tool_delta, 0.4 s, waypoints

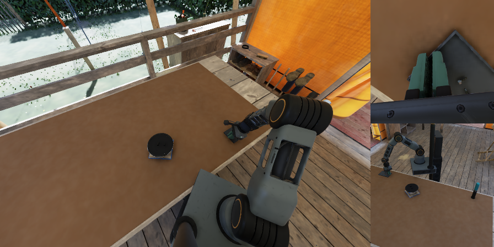R 297 715 385, -33 94 2, 7 1 100, 6. Base. Head 25 56. Camera 736, 0 83 56, 100 0 0

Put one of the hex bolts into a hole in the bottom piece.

R507498489500501500494 B500500500
